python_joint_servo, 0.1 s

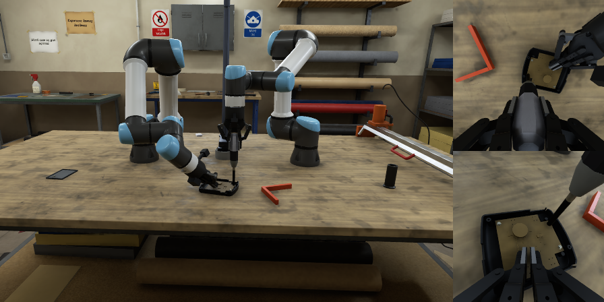R joints 14 30 105 106 52 31, 460 -27 798, -53 51 -68, 52 83 21, 4. L joints 30 4 109 115 90 30, 419 56 950, 1 0 -100, 0 -100 0, 31. Camera 1589 66 1260, -96 -3 -28, -4 100 1
right.servo_j([0.251, 0.531, 1.835, 1.853, 0.912, 0.538])
right.gripper.move(0.004)
left.servo_j([0.531, 0.077, 1.910, 2.000, 1.579, 0.529])
left.gripper.move(0.031)

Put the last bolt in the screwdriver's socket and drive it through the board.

right.servo_j([0.253, 0.535, 1.840, 1.865, 0.913, 0.539])
right.gripper.move(0.007)
left.servo_j([0.529, 0.067, 1.891, 1.969, 1.575, 0.526])
left.gripper.move(0.022)
